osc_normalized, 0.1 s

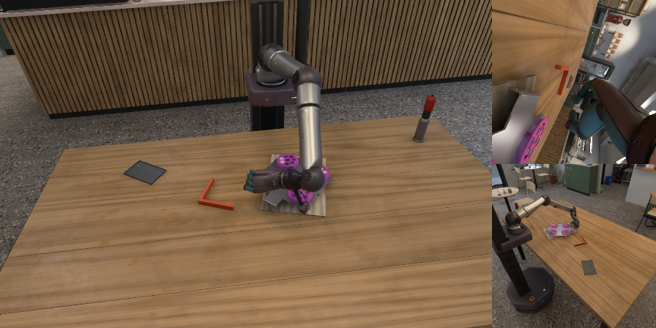R 566 -140 88, -86 -26 -44, 29 -96 0, 6, tips 18 32 106, 18 63 108, 6 43 74, -10 41 66, -21 39 60. Base. Camera 1455 -222 877, -78 5 -62, 10 99 -4

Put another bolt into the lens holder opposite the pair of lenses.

[0.003, -0.002, -0.002, 0.000, 0.000, 0.000, 0.87, 0.000, 0.000, 0.000, 0.000, 0.000, 0.000, 0.000, 0.000, 0.000, 0.000, 0.000, 0.000, 0.000, 0.000, 0.000, 0.001, -0.076, 0.000]
